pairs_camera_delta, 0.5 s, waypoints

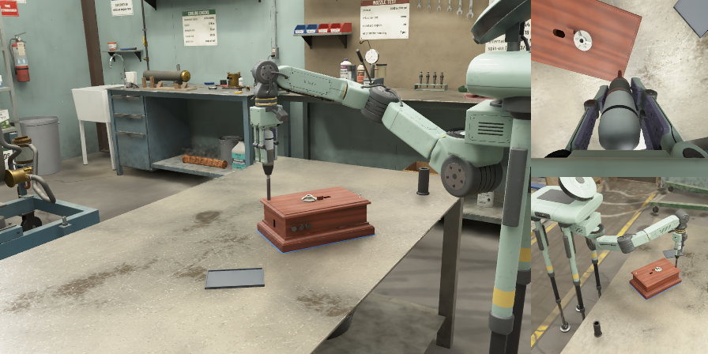R 7 -65 1521, 3 96 27, -79 19 -59, 35. Base. Camera 1359, -3 -96 -27

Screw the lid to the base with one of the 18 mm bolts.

position x=+0 y=+4 z=+1 rotation rx=-0.3 ry=+0.0 rz=+0.1 grip=-10
